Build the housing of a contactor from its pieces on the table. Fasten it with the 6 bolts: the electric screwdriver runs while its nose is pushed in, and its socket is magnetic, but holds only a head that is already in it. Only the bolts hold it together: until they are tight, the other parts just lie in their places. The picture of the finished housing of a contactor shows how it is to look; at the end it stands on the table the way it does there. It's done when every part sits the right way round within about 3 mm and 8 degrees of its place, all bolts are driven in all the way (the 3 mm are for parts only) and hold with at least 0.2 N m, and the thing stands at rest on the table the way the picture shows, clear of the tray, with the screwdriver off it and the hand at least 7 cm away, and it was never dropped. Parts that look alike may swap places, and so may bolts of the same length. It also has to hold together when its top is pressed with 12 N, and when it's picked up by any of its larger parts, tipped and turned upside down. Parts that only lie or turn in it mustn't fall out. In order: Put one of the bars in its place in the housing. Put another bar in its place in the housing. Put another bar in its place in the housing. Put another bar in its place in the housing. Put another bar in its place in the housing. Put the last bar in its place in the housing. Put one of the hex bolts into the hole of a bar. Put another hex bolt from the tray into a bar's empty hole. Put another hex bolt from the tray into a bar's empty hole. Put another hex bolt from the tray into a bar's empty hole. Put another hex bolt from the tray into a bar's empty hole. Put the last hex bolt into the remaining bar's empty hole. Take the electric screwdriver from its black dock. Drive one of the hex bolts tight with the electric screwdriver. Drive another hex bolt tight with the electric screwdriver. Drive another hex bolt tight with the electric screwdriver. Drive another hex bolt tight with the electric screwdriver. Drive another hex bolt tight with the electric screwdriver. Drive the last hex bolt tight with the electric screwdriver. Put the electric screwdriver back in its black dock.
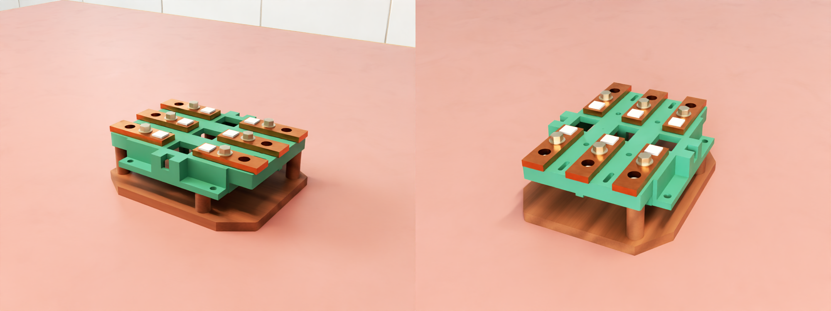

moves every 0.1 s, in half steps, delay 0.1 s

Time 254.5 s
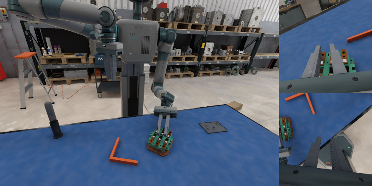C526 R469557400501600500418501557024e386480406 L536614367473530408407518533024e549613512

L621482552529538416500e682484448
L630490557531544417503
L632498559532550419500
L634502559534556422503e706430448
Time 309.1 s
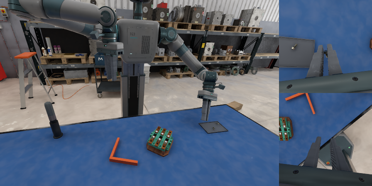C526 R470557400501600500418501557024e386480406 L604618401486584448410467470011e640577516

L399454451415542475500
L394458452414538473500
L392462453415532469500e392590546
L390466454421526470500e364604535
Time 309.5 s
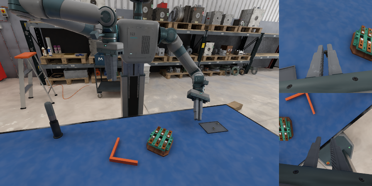C526 R470557400501600500418501557024e386480406 L588610393478555420404474508010e633584526

L387474456434518474500e338608514
L383484455451510480500e329602493
L379496454472504487500e317592476
L379510456e311578466
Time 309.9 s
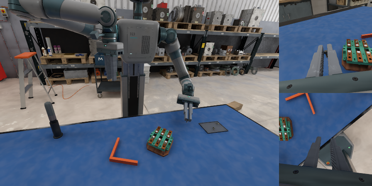C526 R470557400501600500418501557024e386480406 L570606386473525407404496527010e611601530

L390526461e322558469
L409540469498500500500e348540475
L437550480e390524487
L463552491e425514496
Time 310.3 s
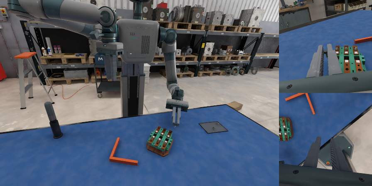C526 R470557400501600500418501557024e386480406 L552609379473520406404500527010e582611526

L484542498e456506502
L493528502
L500514502
L501506502
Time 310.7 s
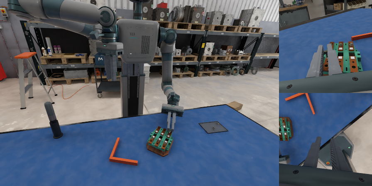C526 R470557400501600500418501557024e386480406 L548616377473520406404500527010e572613526

hold
hold
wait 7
L500502502499500496500
L499510504497500487500
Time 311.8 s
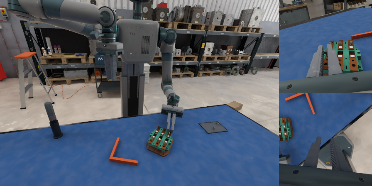C526 R470557400501600500418501557024e386480406 L548617377473520406404500527010e572613526

L499514504496500485500
L501516504
L501514502
L502512500
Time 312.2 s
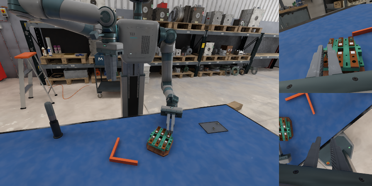C526 R470557400501600500418501557024e386480406 L547619377475520405404507527010e572613526

L502512500
L503504503
L503502505
L501504506
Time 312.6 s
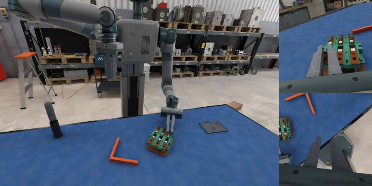C526 R470557400501600500418501557024e386480406 L548621377475520405404507527010e573613526

L499506506
L497508503
L498508500
L500508500
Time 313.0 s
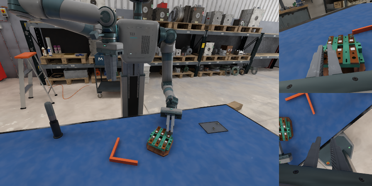C526 R470557400501600500418501557024e386480406 L547622378475519405404508527010e573613527

L502506500
L501506502
hold
L501508504
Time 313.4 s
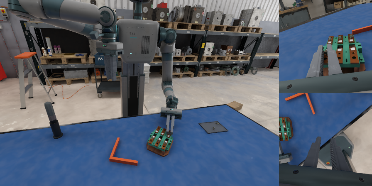C526 R470557400501600500418501557024e386480406 L547622378475519405404507527010e573613527

hold
L501506502
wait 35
L501502502
L501500502e488502499
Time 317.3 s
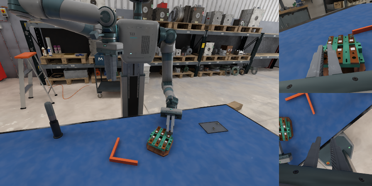C526 R470557400501600500418501557024e386480406 L547622378475519405404507527010e573613527

hold
L501500504502500500514
L501500504500500500509
hold
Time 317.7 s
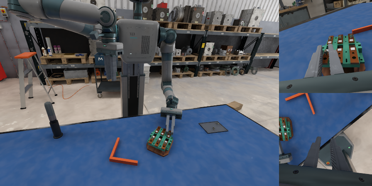C526 R470557400501600500418501557024e386480406 L547622378475520405404507527025e572613527

hold
L500496502
L500492502
L502482500501500502500e476502496
L506468501508498510500
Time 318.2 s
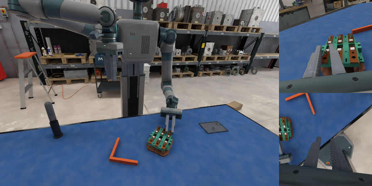C526 R470557400501600500418501557024e386480406 L547622378475520405404507527019e572613527

L511456505516494520500
L526448511529488534500
L543448517540480549505
L560456523549474559500
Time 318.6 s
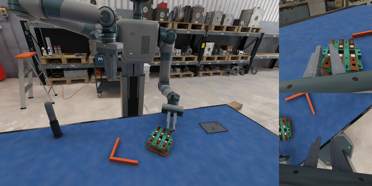C526 R470557400501600500418501557024e386480406 L549616378475525406403496525019e564614526

L573468528554468565500
L583480533556464565500
L588488534558460566500
L590494534557454563500
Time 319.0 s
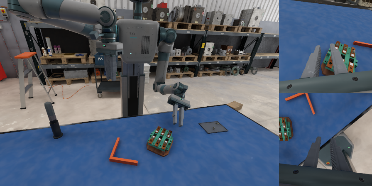C526 R470557400501600500418501557024e386480406 L560610382477542412409460504024e552613517

L591498533557450561505e518490410
L589502532556446559500e552490422
L591504533556442557500e590492434
L595504533555438553500e610488445
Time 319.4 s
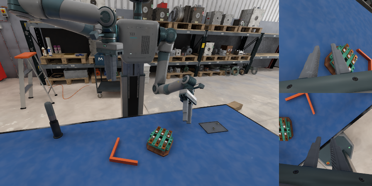C526 R470557400501600500418501557024e386480406 L574610387480561423431435467029e553612504

L597506534554436548505e623484452
L595508533553434544500e623478458
L592510535552430541503e622474464
L592514537550428539500e621470470
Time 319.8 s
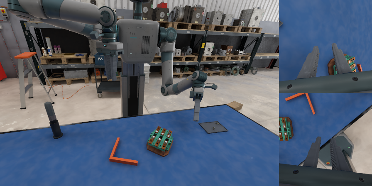C526 R470557400501600500418501557024e386480406 L589612392485577438469437429034e570610496

L594516537549424535500e617466475
L593520539548422530500e614464480
L591522539547420526500e609460483
L589524540544418521500e604458488
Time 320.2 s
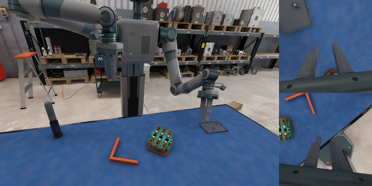C526 R470557400501600500418501557024e386480406 L604615398489589456514458411038e589605492

L587526540543416517505e597454491
L586530537542414512500e591452491
L580536536541414508497e585452490
L572544532538418503500e571456488
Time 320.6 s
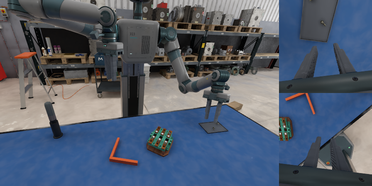C526 R470557400501600500418501557024e386480406 L618620404495597476558483420043e605598491

L559550529535424500500e554464489
L542552523527440498500e539472491
L527548517519456498500e530480497
L514538510511474498500e524486502
